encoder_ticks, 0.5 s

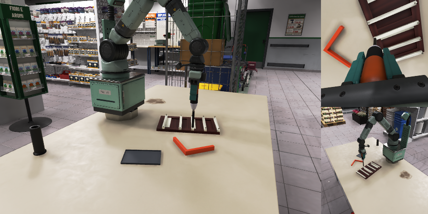R joints 6 37 4 108 -4 38 -6, 452 -55 186, -5 0 -100, -12 99 1, 36. Camera 700 -980 450, -39 86 -32, 91 41 0
2117,2464,2093,3281,1998,2484,1976,36

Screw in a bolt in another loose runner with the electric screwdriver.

2116,2468,2092,3281,1997,2480,1978,1
